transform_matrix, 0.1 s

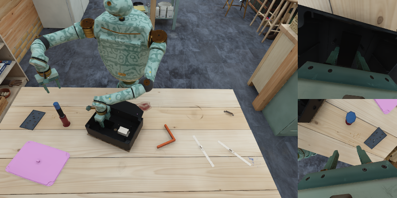R 497 -309 260, 0 1 -100, 78 -63 0, 56. L 524 2 54, -1 0 -100, -99 15 1, 50. Base. Camera 1119 397 1083, -64 -12 -76, -23 97 4
right matrix: 0.629 0.777 0.002 0.497 0.777 -0.629 0.006 -0.309 0.006 -0.002 -1.000 0.260; gripper: 0.056
left matrix: -0.153 -0.988 -0.007 0.524 -0.988 0.153 0.001 0.002 0.001 0.007 -1.000 0.054; gripper: 0.050
base: 0.000 0.000 0.000

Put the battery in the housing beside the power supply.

right matrix: 0.628 0.779 0.002 0.497 0.778 -0.628 0.004 -0.309 0.005 -0.001 -1.000 0.260
left matrix: -0.156 -0.988 -0.007 0.523 -0.988 0.156 0.001 0.001 0.000 0.007 -1.000 0.041; gripper: 0.039
